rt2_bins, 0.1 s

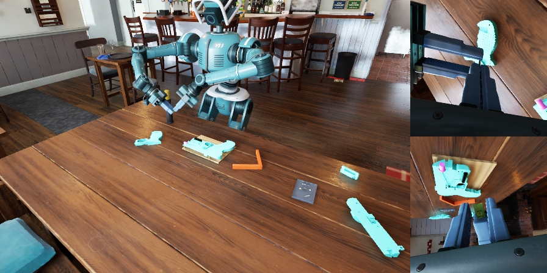R 458 -17 921, -23 70 -67, -91 -41 -12, 21. L 447 7 934, 37 -58 -72, -24 69 -68, 0. Base. Camera 1280 825 1443, -69 -52 -51, -59 80 -3

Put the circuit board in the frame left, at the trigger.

0 129 124 131 128 128 128 206 128 128 128 128 128 128 254 128 128 128
